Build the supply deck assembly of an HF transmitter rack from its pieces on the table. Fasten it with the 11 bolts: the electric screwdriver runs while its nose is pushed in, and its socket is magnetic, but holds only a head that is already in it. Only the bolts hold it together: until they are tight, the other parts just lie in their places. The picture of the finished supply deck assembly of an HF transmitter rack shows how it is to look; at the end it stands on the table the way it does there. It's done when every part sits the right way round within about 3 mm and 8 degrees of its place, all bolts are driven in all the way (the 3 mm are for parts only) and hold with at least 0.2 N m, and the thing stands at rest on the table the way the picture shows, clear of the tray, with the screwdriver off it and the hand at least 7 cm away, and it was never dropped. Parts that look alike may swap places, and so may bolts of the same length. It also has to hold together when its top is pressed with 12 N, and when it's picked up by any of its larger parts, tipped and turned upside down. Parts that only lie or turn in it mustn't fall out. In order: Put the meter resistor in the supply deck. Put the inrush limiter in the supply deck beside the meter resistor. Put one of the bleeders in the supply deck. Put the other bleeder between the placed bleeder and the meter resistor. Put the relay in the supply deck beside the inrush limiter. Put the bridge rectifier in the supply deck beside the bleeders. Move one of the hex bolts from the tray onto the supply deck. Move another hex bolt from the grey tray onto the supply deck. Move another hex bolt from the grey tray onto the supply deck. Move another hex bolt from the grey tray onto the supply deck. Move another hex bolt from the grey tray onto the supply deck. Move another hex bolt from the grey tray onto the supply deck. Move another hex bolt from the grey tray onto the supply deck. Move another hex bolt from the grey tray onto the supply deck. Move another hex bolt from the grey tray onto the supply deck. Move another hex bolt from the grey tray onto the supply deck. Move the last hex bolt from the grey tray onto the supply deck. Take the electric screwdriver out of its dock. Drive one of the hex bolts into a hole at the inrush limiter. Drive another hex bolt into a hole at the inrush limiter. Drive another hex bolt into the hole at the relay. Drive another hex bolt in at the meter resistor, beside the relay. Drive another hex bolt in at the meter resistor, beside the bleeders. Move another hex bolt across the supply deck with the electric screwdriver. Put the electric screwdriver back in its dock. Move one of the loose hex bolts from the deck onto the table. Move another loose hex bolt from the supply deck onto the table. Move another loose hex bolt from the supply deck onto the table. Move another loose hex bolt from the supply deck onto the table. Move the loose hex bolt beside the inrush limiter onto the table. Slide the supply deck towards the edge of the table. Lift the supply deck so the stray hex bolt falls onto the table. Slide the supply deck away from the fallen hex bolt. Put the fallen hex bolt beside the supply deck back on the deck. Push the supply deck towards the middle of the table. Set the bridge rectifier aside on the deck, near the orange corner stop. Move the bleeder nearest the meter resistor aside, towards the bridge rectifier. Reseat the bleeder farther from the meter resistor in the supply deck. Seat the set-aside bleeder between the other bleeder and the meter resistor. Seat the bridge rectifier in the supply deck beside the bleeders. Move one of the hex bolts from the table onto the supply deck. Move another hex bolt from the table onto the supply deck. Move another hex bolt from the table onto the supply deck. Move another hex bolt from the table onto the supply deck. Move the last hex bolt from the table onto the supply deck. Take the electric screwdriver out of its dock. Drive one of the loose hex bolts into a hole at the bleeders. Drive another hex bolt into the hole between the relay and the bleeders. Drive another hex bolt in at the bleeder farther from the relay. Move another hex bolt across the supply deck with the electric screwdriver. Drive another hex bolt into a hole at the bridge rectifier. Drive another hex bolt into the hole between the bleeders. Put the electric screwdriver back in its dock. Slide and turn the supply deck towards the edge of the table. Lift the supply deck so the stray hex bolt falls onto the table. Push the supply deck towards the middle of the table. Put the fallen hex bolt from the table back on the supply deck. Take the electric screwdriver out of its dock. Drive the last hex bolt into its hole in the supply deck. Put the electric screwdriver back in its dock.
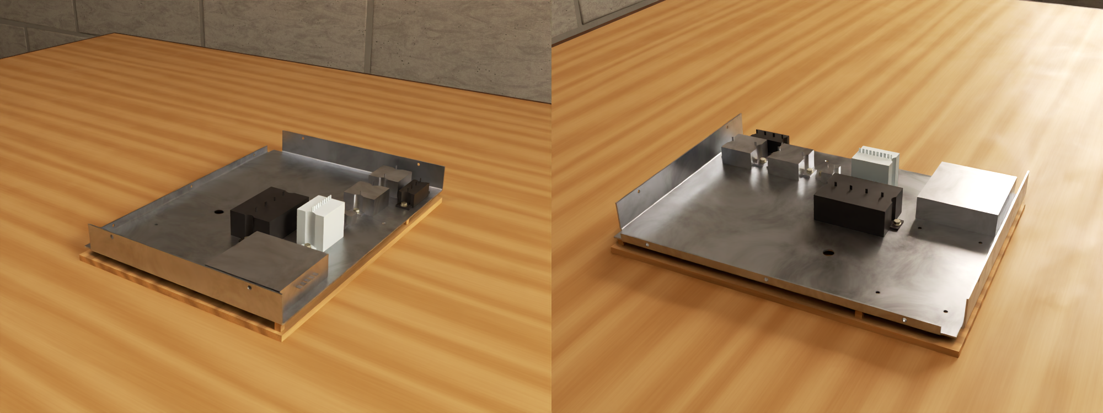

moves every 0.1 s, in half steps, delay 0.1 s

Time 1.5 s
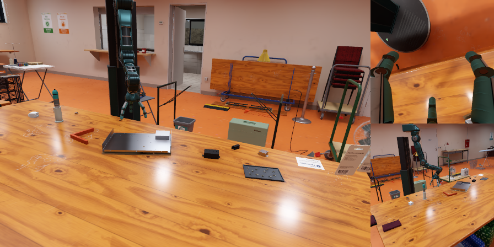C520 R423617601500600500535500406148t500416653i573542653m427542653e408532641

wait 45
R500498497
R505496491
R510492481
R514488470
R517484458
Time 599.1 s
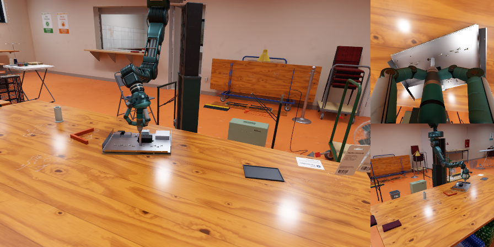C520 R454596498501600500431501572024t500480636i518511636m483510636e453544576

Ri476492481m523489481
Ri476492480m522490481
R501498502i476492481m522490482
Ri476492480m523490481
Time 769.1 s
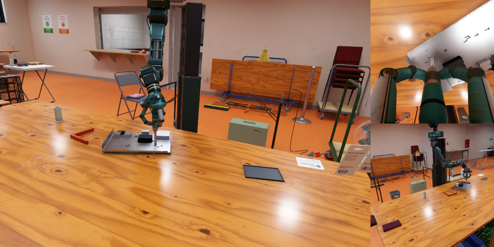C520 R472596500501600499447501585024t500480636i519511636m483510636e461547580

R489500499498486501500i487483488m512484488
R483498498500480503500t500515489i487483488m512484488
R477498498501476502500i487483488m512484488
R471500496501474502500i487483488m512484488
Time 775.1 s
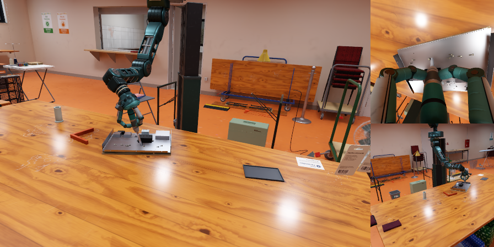C520 R449597498525597500428519567024t500480636i519511636m483510636e443540572

Rt500515489i486483487m512484488
Ri486483487m512484488
Ri486483487m512484488
Ri486483487m512484488
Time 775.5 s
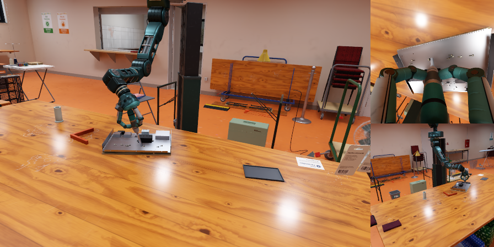C520 R449598498525597500428519567024t500480636i519511636m483510636e443539571

Ri486483487m512484488
Ri486483487m512484488
Ri486483487m512484488
Ri486483487m512484488
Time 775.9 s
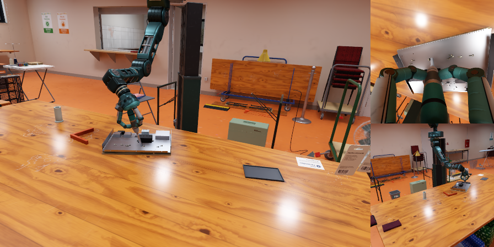C520 R449598498525597500428519567024t500480636i519511636m483510636e443539571

Ri486483487m512484488
Ri486483487m512484488
Ri486483487m512484488
Ri486483487m512484488
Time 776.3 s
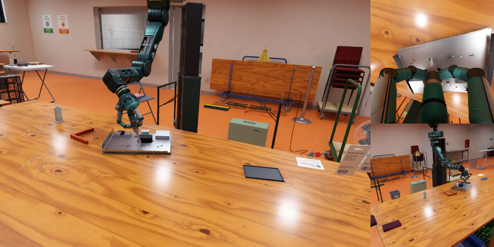C520 R449598498525597500428519567024t500480636i519511636m483510636e443539571

Ri486483487m512484488
Ri486483487m512484488
Ri486483487m512484488
R500498500i486483487m512484488
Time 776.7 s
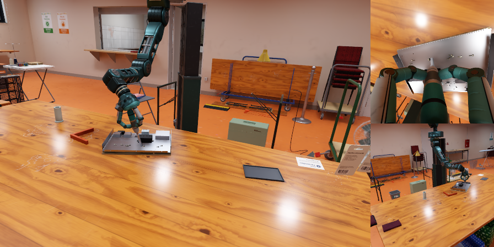C520 R449598498525597500428519567024t500480636i519511636m483510636e443539571

R503496500i486483487m512484488
R506494501i486483487m512484488
R508494501t500516488i486483487m512484488
R508498501i486483487m512484488
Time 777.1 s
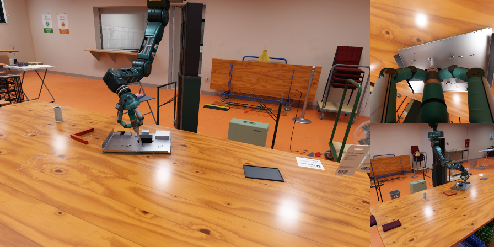C520 R449597498525597500428519567024t500480636i519511636m483510636e444540571

R506500501t500515489i486483487m512484488
R506500501i486483487m512484488
Ri486483487m512484488
R504498502i486483487m512484488
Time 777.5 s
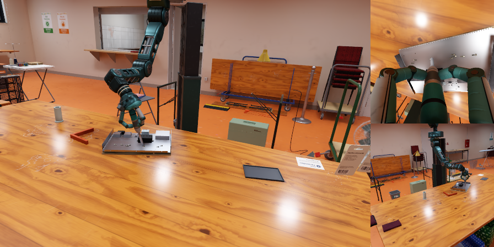C520 R451597498525597500428519567024t500480636i519511636m483510636e444540572

R504498502i486483487m512484488
R504498502i486483487m512484488
R506498501i486483487m512484488
R506498501i486483487m512484488
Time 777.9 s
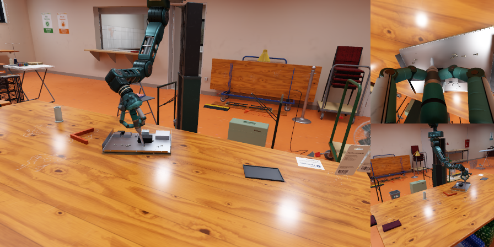C520 R452597498525597500428519567024t500480636i519511636m483510636e445540572

R506498501i486483487m512484488
Rt500516488i486483487m512484488
R501498502497488500500i486483487m512484488
R501498502492466499500i486483487m512484488
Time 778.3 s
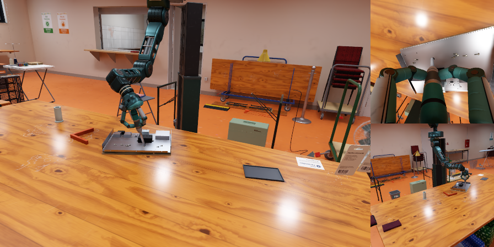C520 R452597498525597500427518566024t500480636i519511636m483510636e445541572

R500498500487448497500t500515489i486483487m512484488
R499500498485440497500i486483487m512484488
R500498500490462498500t500516488i486483487m512484488
R500498500502508499500i486483487m512484488
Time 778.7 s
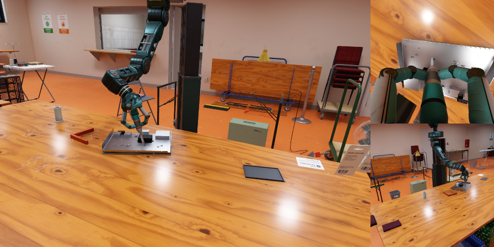C520 R452597498525597500409524534024t500480636i519511636m483510636e443535566

R501498502513546500500i486483486m512484488
R501498502516560500500t500515489i486483487m512484488
R507498502512550505500i486483487m512484488
R516496500506526513500t500516488i486483486m512484488
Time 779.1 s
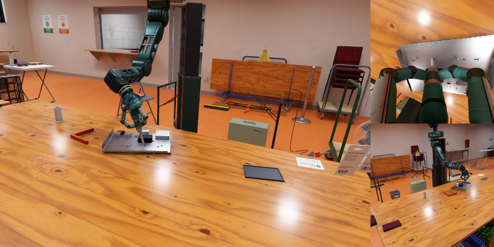C520 R452597498525597500423520561024t500480636i519511636m483510636e444539570

R521496501499508521500i486483486m512484488
R524496501499500524500i486483486m512484488
R523498502499500524500i486483487m512484488
R523500502498500523500t500515489i486483487m512484488
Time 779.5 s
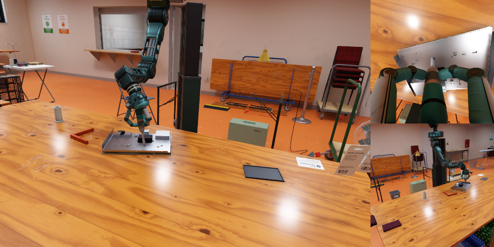C520 R456596498510599500426508567024t500480636i519511636m483510636e450543574

R518502503497500518500i486483487m512484488
R510502502499500511500t500516488i486483486m512484488
Ri486483486m512484488
Ri486483487m512484488
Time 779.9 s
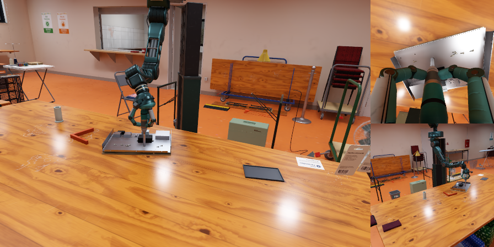C520 R459597498499600499426500567024t500480636i519511636m483510636e455544576

R500500500t500515489i486483486m512484488
Ri486483486m512484488
Ri486483486m512484488
Rt500516488i486483486m512484488
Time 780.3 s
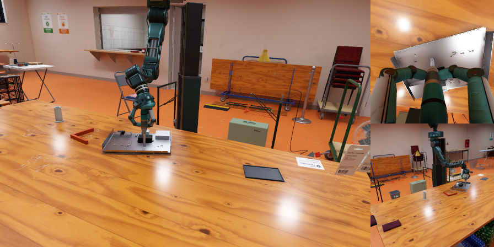C520 R459597498499600499426500567024t500480636i519511636m483510636e455544576

Ri486483486m512484488
R500498500t500515489i486483486m512484488
R500496500i486483486m512484488
R498490501i486483486m512484488
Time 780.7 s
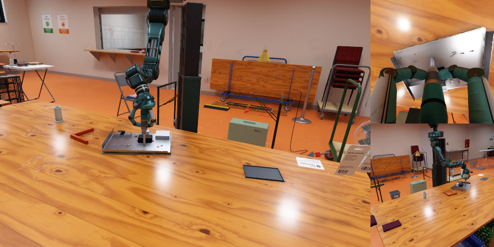C520 R459597498499600499426500567024t500480636i519511636m483510636e455544576

R498482501t500516488i486483486m512484488
R498472501i486483486m512484488
R498460501t500515489i486483486m512484488
R495456509i486483486m512484488
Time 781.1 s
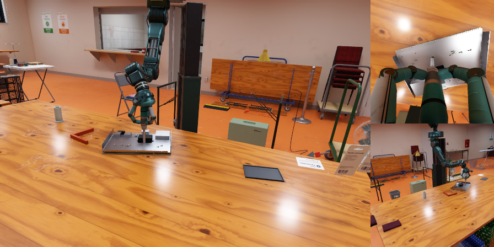C520 R459593498499600499425500567024t500480636i519511636m483510636e455544576

R488456526i486483486m512484488
R480464545t500516488i486483486m512484488
R471476563i486483486m512484488
R469488575t500515489i486483486m512484488
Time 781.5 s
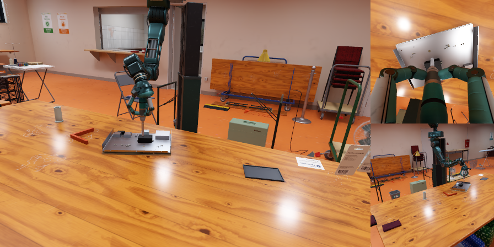C520 R456585505499600499425500567024t500480636i519511636m483510636e454546578

R466500581i486483486m512484488
R469510575i486483486m512484488
R473518564i486483486m512484488
R479524546t500516488i486483486m512484488
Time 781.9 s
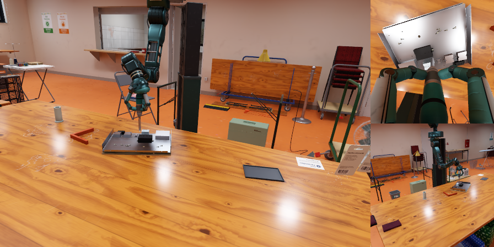C520 R449585521499600498426500567024t500480636i519511636m483510636e453551591

R489528530i486483486m512484488
R497524515t500515489i486483486m512484488
R501518507i486483486m512484488
R500510500i486483486m512484488
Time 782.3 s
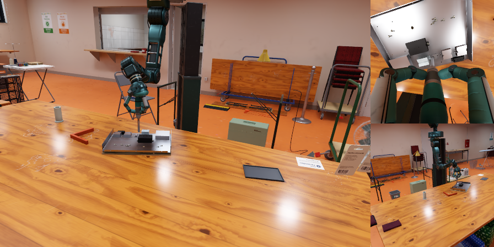C520 R447591527499600499425500567024t500480636i519511636m483510636e453554598

Ri486483486m512484488
Ri486483486m512484488
Ri486483486m512484488
Ri486483486m512484488
Ri486483486m512484488
Ri486483486m512484488
Ri486483486m512484488
Ri486483486m512484488
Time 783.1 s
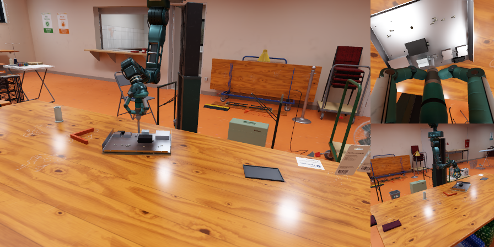C520 R447592527499600499426500567024t500480636i519511636m483510636e454554599

Ri486483486m512484488
R498500501i486483486m512484488
R498504501i486483486m512484488
R500508503i486483486m512484488
R501510502i486483486m512484488
R500508500i486483486m512484488
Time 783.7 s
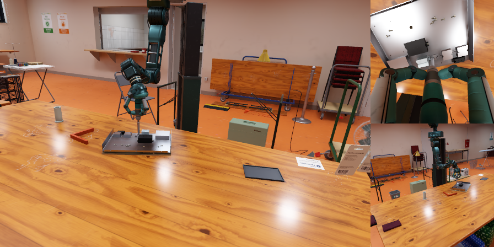C520 R447593527499600499426500567024t500480636i519511636m483510636e454554599

R499506498i486483486m512484488
Ri486483486m512484488
Ri486483486m512484488
Ri486483486m512484488
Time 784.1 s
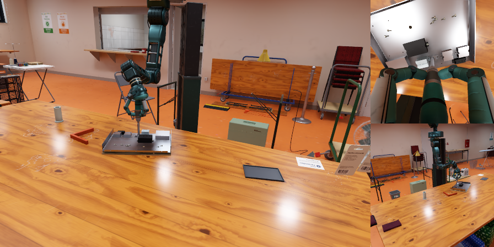C520 R447594527499600499425500567024t500480636i519511636m483510636e454554599

Ri486483486m512484488
Ri486483486m512484488
Ri486483486m512484488
Ri485483486m512484488
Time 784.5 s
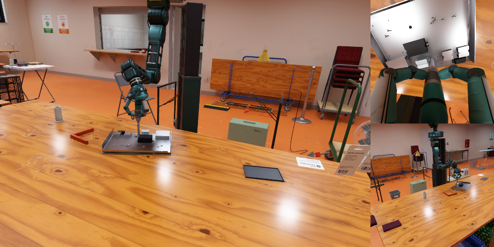C520 R447594527499600499426500567024t500480636i519511636m483510636e454554599

Ri485483486m511484488
Ri485483486m511484488
Ri485483486m511484488
Ri485483486m511484488
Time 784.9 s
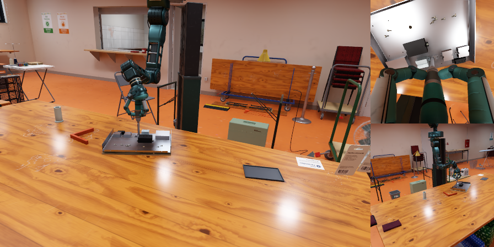C520 R447594527499600499426500567024t500480636i519511636m483510636e454554599

Ri485483485m511484488
Ri485483485m511484488
Ri485483485m511484488
Ri485483485m511484488
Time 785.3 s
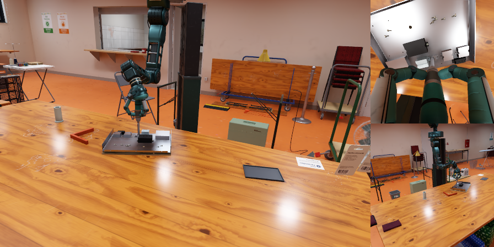C520 R447594527499600499426500567024t500480636i519511636m483510636e454554599

Ri485483485m511484488
R497498500i485483485m511484488
R497498503i485483485m511484488
R497498500i485483485m511484488
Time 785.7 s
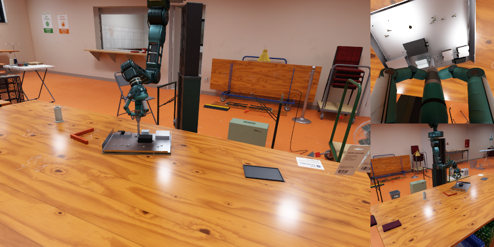C520 R447594527499600499425500567024t500480636i519511636m483510636e454554599

R497498497i485483485m511484488
Ri485483485m511484488
R498498501i485483485m511484488
R500500503i485483485m511484488
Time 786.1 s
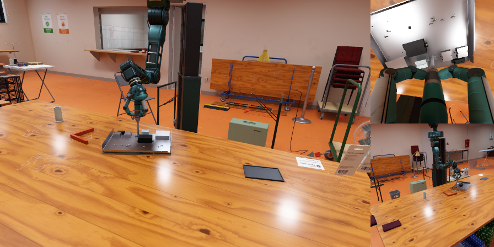C520 R446594526499600499425500567024t500480636i519511636m483510636e453554599

R498500501i485483485m511484488
Ri485483485m511484488
Ri485483485m511484488
R501500502i485483485m511484488
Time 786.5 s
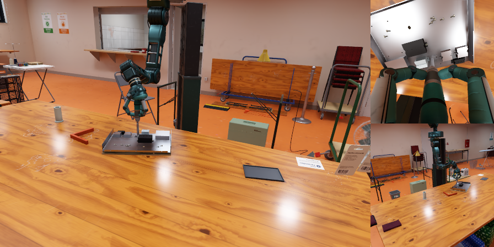C520 R446594527499600499425500567024t500480636i519511636m483510636e453554599

R504500502i485483485m511484488
Ri485483485m511484488
R506500501i485483485m511484488
Ri485483485m511484488
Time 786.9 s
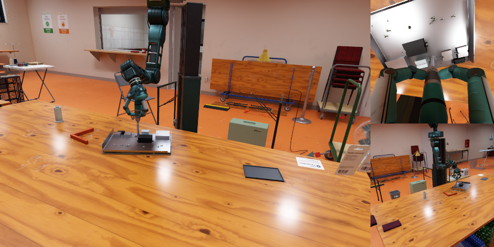C520 R446594527499600499426500567024t500480636i519511636m483510636e454554599

R500500500i485483485m511484488
Ri485483485m511484488
Ri485483485m511484488
Ri485483485m511484488
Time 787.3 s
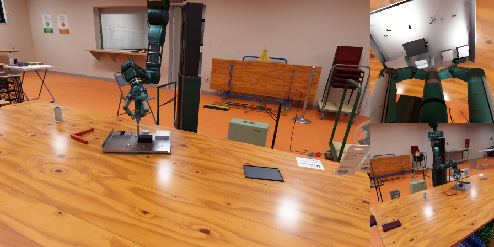C520 R446595527499600499426500567024t500480636i519511636m483510636e454554599

Ri485483485m511484488
Ri485483485m511484488
Ri485483485m511484488
Ri485483485m511484488
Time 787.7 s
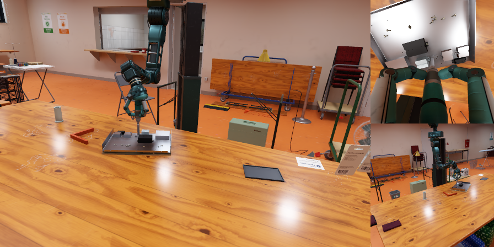C520 R446595527499600499426500567024t500480636i519511636m483510636e454554599

R503498500i485483485m511484488
R504500502i485483485m511484488
Ri485483485m511484488
R501500502i485483485m511484488
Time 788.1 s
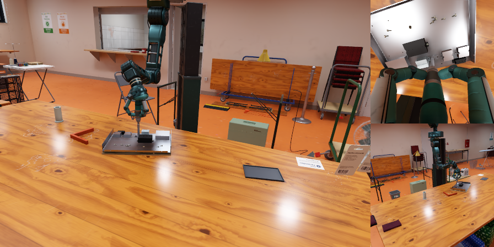C520 R447595527499600499426500567024t500480636i519511636m483510636e454554600

R498500501i485483485m511484488
R496502501i485483485m511484488
R494500499i485483485m511484488
R496498495i485483485m511484488
